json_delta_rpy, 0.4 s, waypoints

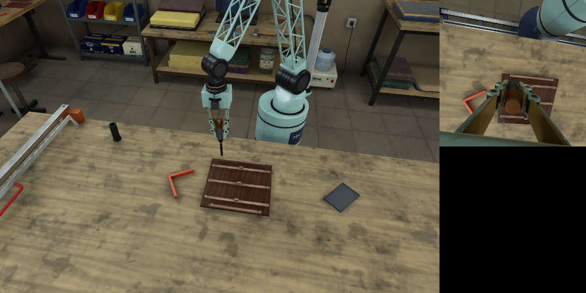R 50 -520 194, 9 1 -100, 76 64 7, 30. Base. Camera 856 -1169 1120, -56 45 -70, 63 78 0

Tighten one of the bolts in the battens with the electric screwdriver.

{"arm": {"position": {"x": -1.6, "y": 1.8, "z": -3.3}, "grip": 0.00}}
